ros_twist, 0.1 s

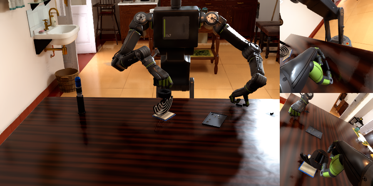R 490 -65 170, -5 5 -100, 54 84 2, 25, tips 16 19 107, 17 74 107, 6 44 74, -10 40 66, -21 39 59. L 343 377 3, -6 3 -100, 55 83 -1, 28, tips 16 -17 107, 16 -76 107, 7 -43 74, -10 -41 66, -21 -39 60. Base. Camera 2046 0 828, -91 -11 -40, -11 99 -4

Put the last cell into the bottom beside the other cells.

right_twist: {linear: {x: 0.000, y: 0.000, z: 0.000}, angular: {x: 0.00, y: 0.00, z: 0.00}}
right_gripper: {position: 0.025}
right_thumb: {thumb_x: 0.000, thumb_y: 0.000, thumb_z: 0.000}
right_index: {index_x: 0.000, index_y: 0.000, index_z: 0.000}
right_middle: {middle_x: 0.000, middle_y: 0.000, middle_z: 0.000}
right_ring: {ring_x: 0.000, ring_y: 0.000, ring_z: 0.000}
right_little: {little_x: 0.000, little_y: 0.000, little_z: 0.000}
left_twist: {linear: {x: 0.001, y: 0.001, z: -0.013}, angular: {x: 0.00, y: 0.00, z: 0.00}}
left_gripper: {position: 0.028}
left_thumb: {thumb_x: 0.000, thumb_y: 0.000, thumb_z: 0.000}
left_index: {index_x: 0.000, index_y: 0.000, index_z: 0.000}
left_middle: {middle_x: 0.000, middle_y: 0.000, middle_z: 0.000}
left_ring: {ring_x: 0.000, ring_y: 0.000, ring_z: 0.000}
left_little: {little_x: 0.000, little_y: 0.000, little_z: 0.000}
cmd_vel: {linear: {x: 0.000, y: 0.000}, angular: {z: 0.00}}
